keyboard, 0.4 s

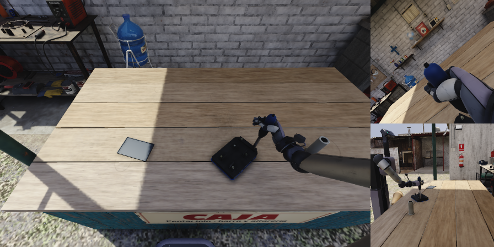R 272 462 407, -87 -1 50, 50 7 87, 0, tips 12 40 101, 17 38 103, 4 39 102, -9 37 98. Base. Head 0 50. Camera 663, 0 76 64, 100 0 0

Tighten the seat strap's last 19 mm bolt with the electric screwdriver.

> f1 w1
